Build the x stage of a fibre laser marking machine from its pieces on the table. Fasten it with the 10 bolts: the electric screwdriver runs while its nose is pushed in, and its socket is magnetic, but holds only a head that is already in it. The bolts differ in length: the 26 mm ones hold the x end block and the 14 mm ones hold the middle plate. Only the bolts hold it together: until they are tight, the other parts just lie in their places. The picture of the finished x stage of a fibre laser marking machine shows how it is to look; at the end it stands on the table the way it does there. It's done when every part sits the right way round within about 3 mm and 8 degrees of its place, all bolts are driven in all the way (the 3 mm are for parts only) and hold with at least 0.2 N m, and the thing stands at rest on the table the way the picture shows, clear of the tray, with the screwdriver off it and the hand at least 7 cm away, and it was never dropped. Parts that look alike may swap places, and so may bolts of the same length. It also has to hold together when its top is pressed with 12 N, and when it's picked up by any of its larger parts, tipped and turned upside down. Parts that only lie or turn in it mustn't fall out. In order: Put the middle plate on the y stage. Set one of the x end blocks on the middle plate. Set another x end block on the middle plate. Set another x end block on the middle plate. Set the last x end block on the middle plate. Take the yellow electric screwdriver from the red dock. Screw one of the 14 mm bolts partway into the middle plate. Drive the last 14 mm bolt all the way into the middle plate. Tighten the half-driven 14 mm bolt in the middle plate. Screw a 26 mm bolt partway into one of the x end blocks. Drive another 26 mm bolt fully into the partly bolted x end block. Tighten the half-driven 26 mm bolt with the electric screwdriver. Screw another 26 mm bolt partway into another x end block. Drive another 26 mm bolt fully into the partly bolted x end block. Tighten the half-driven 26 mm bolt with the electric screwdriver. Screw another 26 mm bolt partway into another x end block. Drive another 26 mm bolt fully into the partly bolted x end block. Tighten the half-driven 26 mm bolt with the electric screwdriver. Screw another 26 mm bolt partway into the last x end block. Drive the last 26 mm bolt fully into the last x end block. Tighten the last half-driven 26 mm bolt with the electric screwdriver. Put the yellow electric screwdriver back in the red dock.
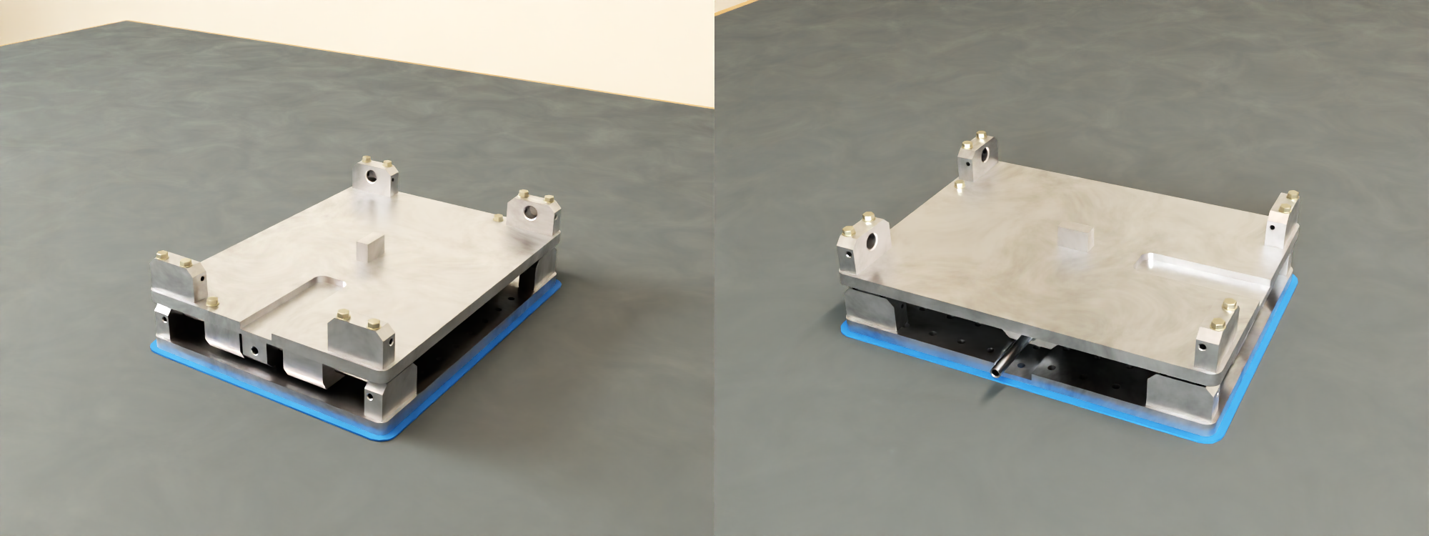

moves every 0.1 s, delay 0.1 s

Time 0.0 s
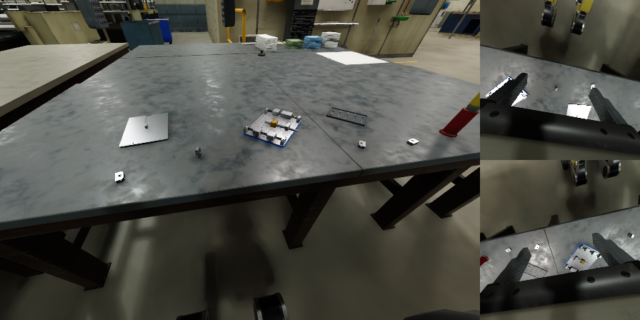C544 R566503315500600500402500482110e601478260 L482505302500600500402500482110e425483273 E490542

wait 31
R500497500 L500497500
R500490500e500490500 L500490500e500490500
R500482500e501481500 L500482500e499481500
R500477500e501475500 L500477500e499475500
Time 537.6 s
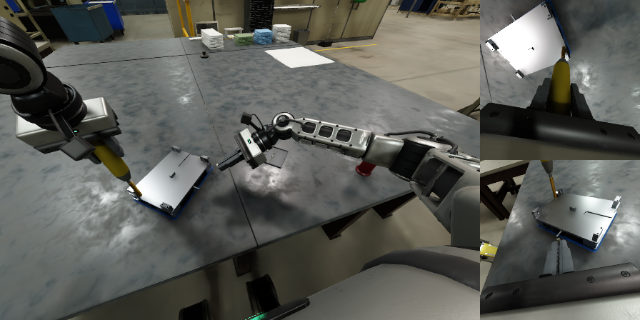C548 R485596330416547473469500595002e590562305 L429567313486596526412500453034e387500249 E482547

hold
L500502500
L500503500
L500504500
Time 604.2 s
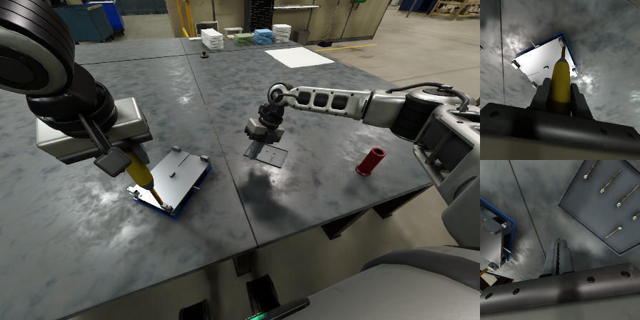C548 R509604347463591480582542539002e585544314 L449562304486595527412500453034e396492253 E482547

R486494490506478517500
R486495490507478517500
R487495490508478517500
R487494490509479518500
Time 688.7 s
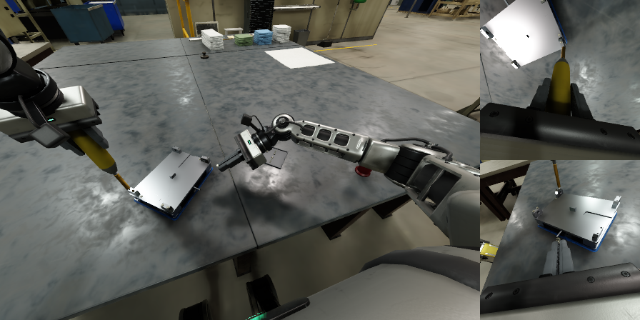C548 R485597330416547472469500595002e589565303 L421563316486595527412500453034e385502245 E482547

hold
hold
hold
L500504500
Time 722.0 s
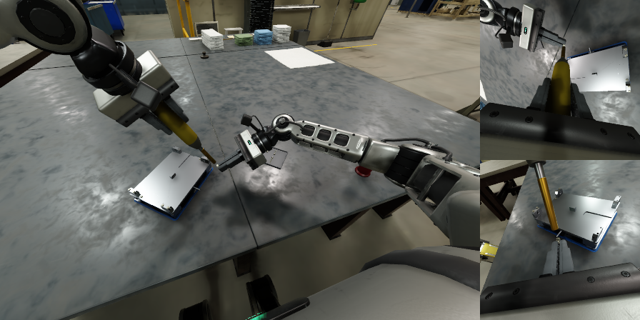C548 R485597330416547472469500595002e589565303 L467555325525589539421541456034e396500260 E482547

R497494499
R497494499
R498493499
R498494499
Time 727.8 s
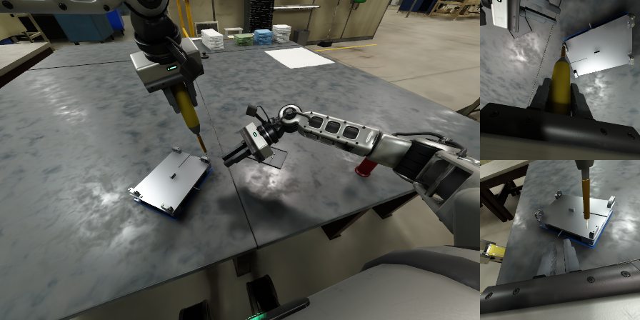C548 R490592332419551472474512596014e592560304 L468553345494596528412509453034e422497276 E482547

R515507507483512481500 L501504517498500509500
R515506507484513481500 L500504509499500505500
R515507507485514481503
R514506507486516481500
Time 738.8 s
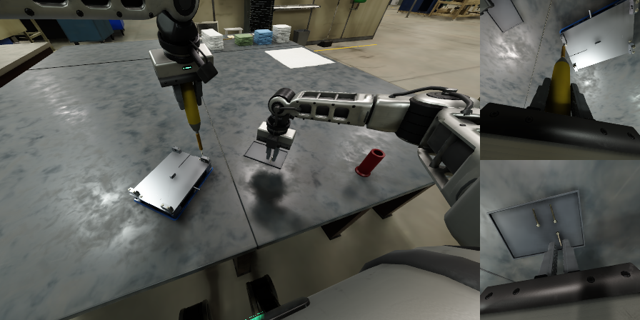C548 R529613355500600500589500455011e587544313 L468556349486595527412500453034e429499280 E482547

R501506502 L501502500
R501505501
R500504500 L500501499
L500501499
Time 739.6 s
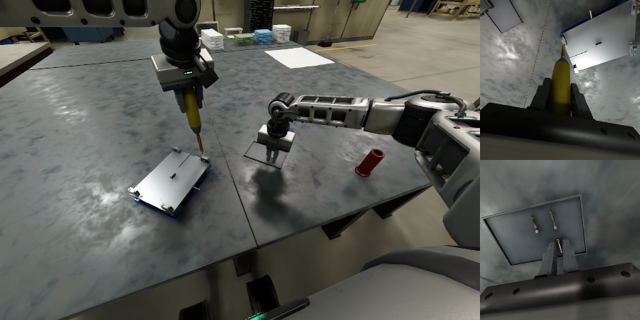C548 R530616355500600500590500456011e586545313 L468558349486595526412500453034e429500280 E482547

hold
hold
hold
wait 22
L500501500
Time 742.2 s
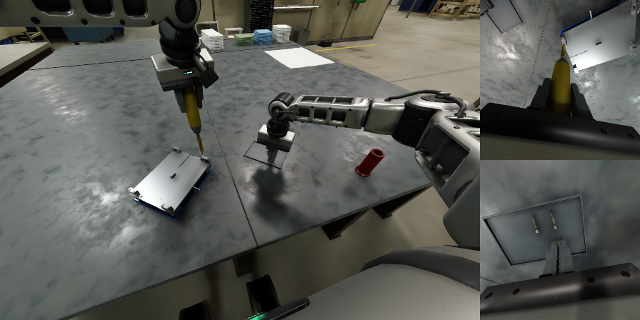C548 R530616355500600500590500456002e586545313 L469558349486595526412500453034e429500280 E482547

L500504500
L500506500
L500506500
L500504500
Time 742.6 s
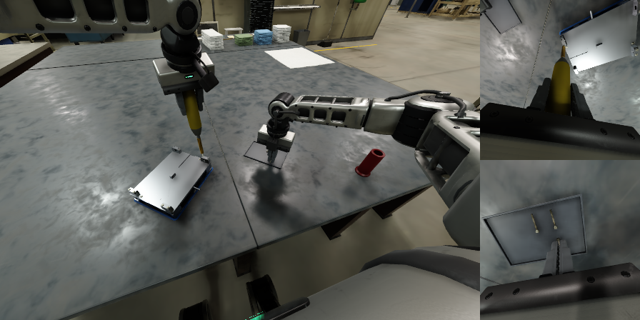C548 R530616355500600500590500456002e586545313 L469561349486595526412500453034e429501280 E482547

L500503500
L500502500
L500502500
hold
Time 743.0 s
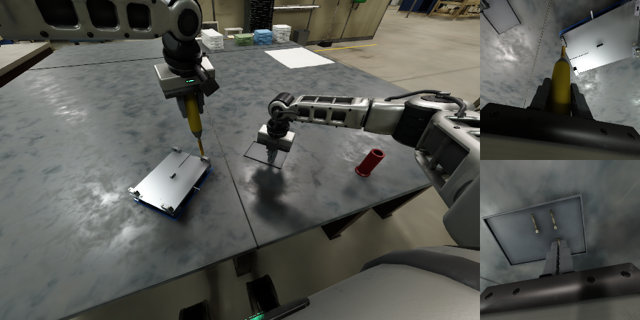C548 R530616355500600500590500456002e586545313 L469562349486595527412500453034e429502281 E482547

hold
hold
hold
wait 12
R500500499500499500500 L500500500
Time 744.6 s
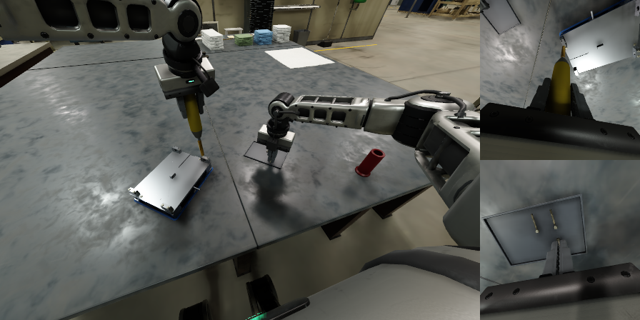C548 R530616355500600500590500456002e586545313 L469562349487595527412501453034e428502281 E482547

R499494498499497501500 L500501500
R497486498499494502500 L500503500
R493484497498489504500 L500505500
R489489494497484507500 L500506500
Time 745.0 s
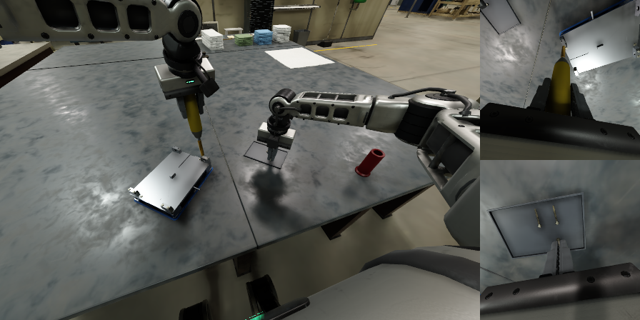C548 R528611355497600498594503465002e587544313 L468563349486595527412501453034e428502281 E482547

R487493492497480509500e503497499
R486494491498477510500
R485495491499475512500
R485496491499475513500
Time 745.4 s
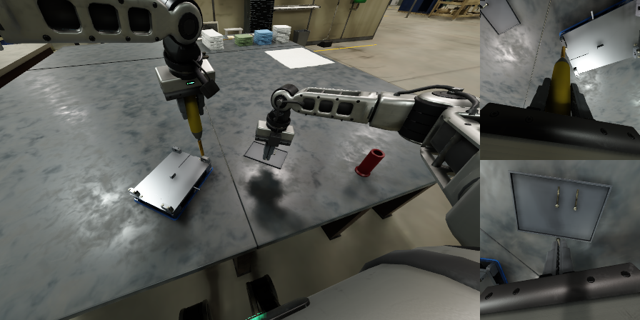C548 R522608351483598492599517498002e588544312 L469563349486595527412501453034e428502281 E482547

R484496491500476513500
R484495491501476514500
R484495491502476514500 L500504500
R484495491504476515500
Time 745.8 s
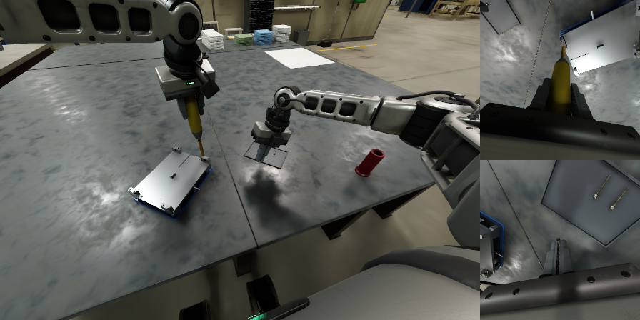C548 R515606347468593484587536533002e589546311 L469563349486595527412501453034e428502281 E482547

R484495491505477515500
R484494491506477516500
R484494491506478516500
R484495491507479517500 L500504500
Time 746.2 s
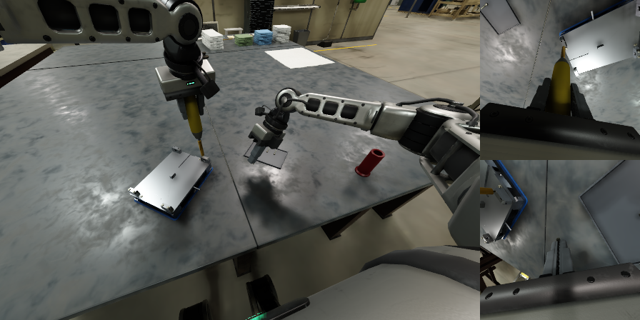C548 R508603343453585478560549563002e590549310 L469563349486595527412500453034e428502281 E482547

R484495491509479517500
R484494491510480518500
R485494491511481518500
R485494491512482518500
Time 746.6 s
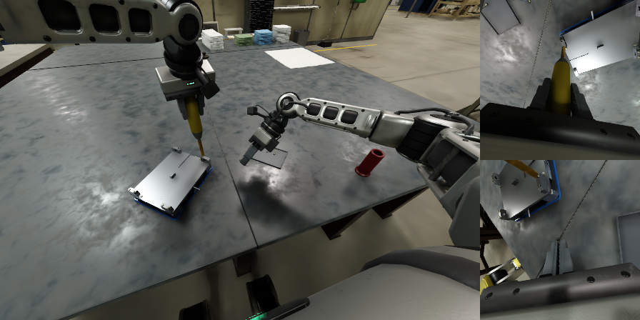C548 R501601339439574474524549584002e591553308 L469563349486595527412500453034e428502281 E482547

R485494491513483518500 L500504500
R484494492514484519500
R484494492515486519500
R485494491515487518500
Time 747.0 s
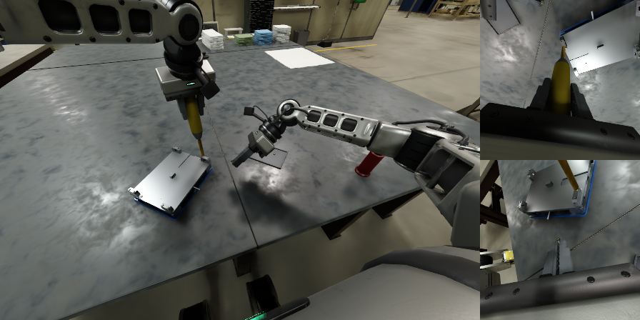C548 R494598335426561472491532594002e591558306 L469563349486595527412500453034e428503281 E482547

R485495492516488517500
R485496493515490516500
R484499493512493513500 L500501500
R484502493509495510500e495508499 L500498500
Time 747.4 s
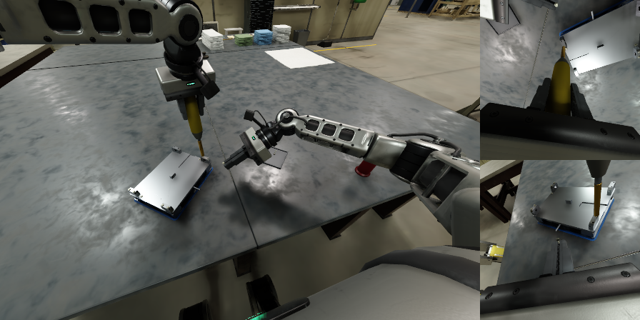C548 R487596331417549472472506596002e590564303 L469563349486595527412500453034e428502281 E482547

R490502496505497505500
R496500499
R500500500501500500500
hold
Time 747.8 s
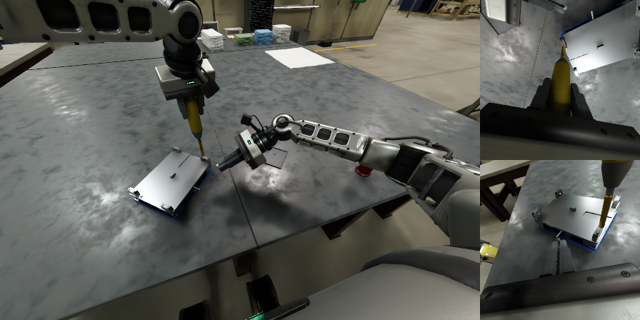C548 R485597330416546472469500595002e589565304 L469563349486595527412500453034e428502281 E482547

hold
hold
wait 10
L500499500
L500497500
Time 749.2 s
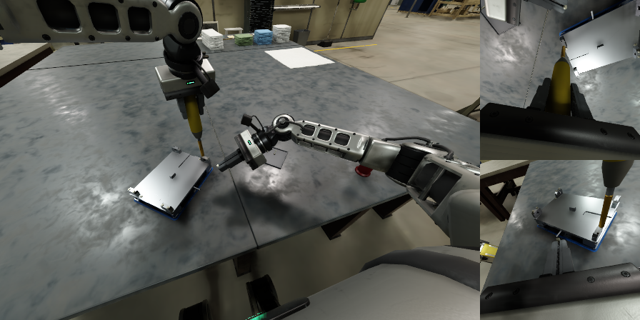C548 R485597330416547473469500595002e589565303 L469563349486595527412500453034e428502281 E482547

L500494500
L500490500
L500486499
L500485497501500499500e498490495
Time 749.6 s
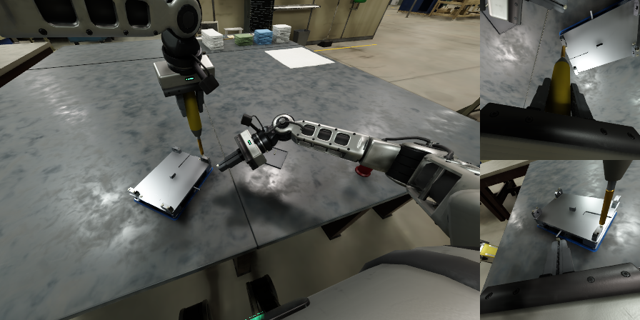C548 R485597330416547473469500595002e589565303 L469560349486595526412500453034e429501280 E482547

L499483493501499497500
L498486486502499493500
L498491479504500490500
L497494473505500488500
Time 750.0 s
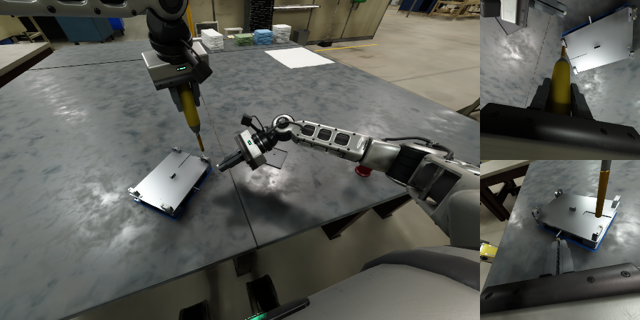C548 R485597330416546473469500595002e589565303 L468555343495595530413511453034e420497275 E482547

L497495470504500486500
L497496470504500485500e460500474
L497498471505500486500
L498501475504500488500
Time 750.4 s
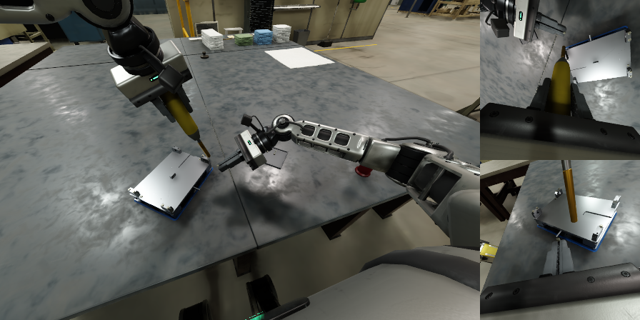C548 R485597330416547473469500595002e589565303 L466553330515592537417532454034e402497264 E482547

L501503481503500490500
L501503489
L501501495500500498500
hold
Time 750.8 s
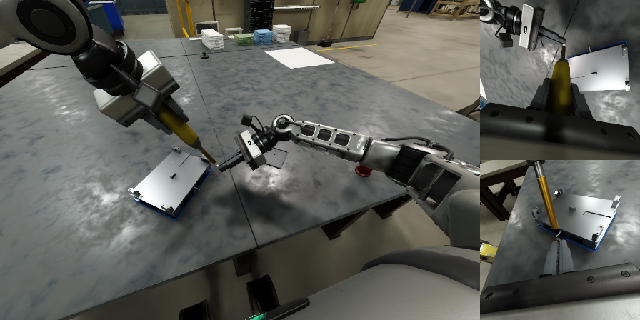C548 R485597330416547473469500595002e589565303 L467555325524589539421541455034e396500260 E482547

hold
hold
hold
hold
hold
L500499500
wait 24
R500499500500500500507
R499497499
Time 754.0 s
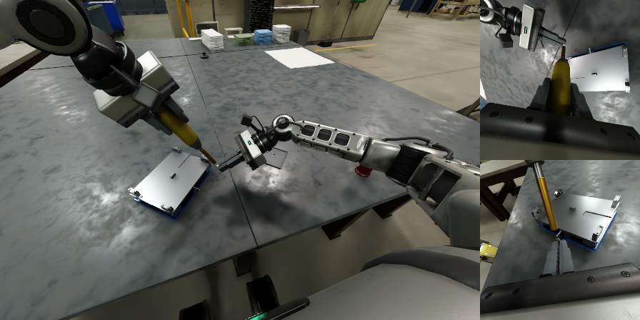C548 R485597330416547473469500595002e589565303 L467555325524589539421541455034e396500260 E482547

R498495499
R497494499
R497494498
R498494498
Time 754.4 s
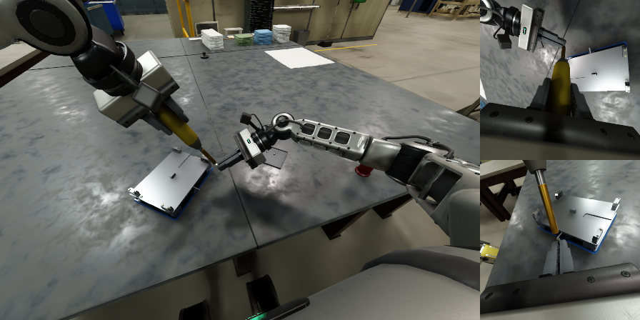C548 R484595330416547473469500595002e589564304 L467555325524589539421541455034e396500260 E482547

R498495499
R498495500
R498496499
R498495499
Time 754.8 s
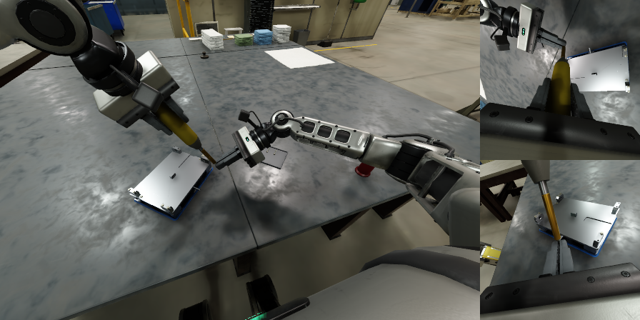C548 R483593329416547473469500595002e589563304 L467555325524589539421541455034e396500260 E482547

R497494499
R496493499
R496492498
R496492498
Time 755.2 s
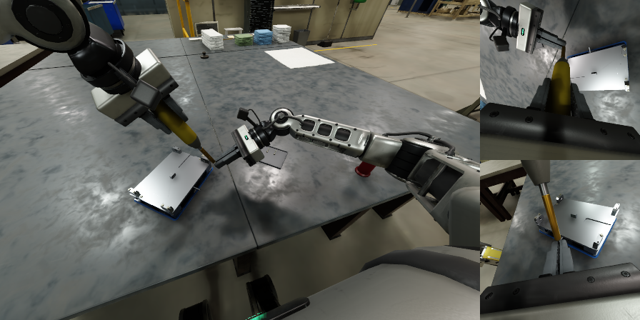C548 R483592329416548473469500595002e589562305 L466554325524589539421541455034e396500260 E482547

R497494499
R497495499
R497495499499499502507
R499499499
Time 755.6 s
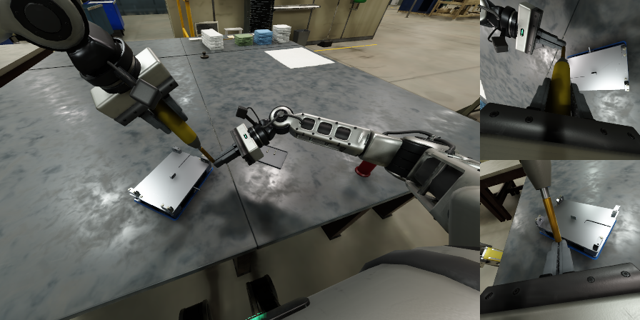C548 R482591329416548473469500595001e589562305 L466554325524589539421541455034e396499259 E482547

R501503499
R501503500500500501500
R500501500500500501490
hold
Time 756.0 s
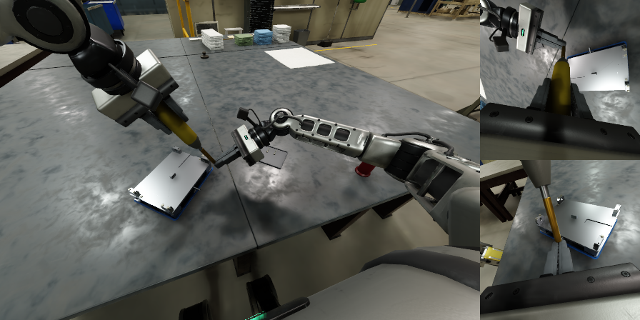C548 R483592329416547472469500595000e589563305 L467554325524589540421541455034e396500260 E482547

hold
R500499500500501500500
hold
hold
